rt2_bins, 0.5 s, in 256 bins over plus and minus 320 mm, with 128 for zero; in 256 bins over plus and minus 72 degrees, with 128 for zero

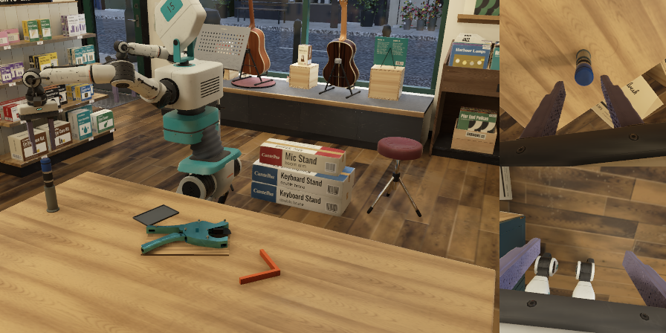R 485 -64 253, 0 0 -100, -1 -100 0, 128. L 236 700 257, 0 0 -100, 50 86 0, 55. Base. Camera -1178 1880 868, 40 -84 -37, -90 -44 1

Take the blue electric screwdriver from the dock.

0 128 128 128 128 128 128 0 127 129 119 128 128 127 139 128 128 128
